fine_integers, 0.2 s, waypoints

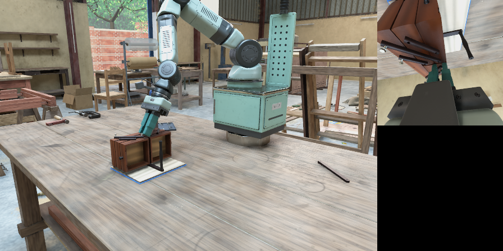R 502 -81 128, 53 1 -85, -2 100 0, 12. Camera 1030 668 389, -68 -69 -26, -71 70 -1
50220,-8072,12841,-267,25773,131,1232

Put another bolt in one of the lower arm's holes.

50220,-8072,13041,-326,25804,102,1232
